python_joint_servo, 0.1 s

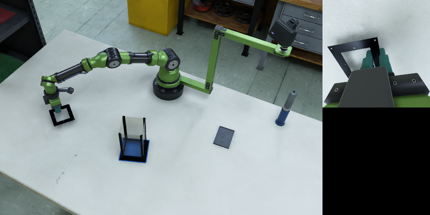R joints 37 64 -15 47 -17 82 -32, 418 -422 36, -8 -10 -99, -60 -79 13, 18. Camera 1149 536 1326, -58 -29 -76, -46 89 1
arm.servo_j([0.639, 1.115, -0.266, 0.814, -0.294, 1.439, -0.556])
arm.gripper.move(0.018)

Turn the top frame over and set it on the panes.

arm.servo_j([0.580, 0.996, -0.294, 0.938, -0.290, 1.447, -0.450])
arm.gripper.move(0.014)
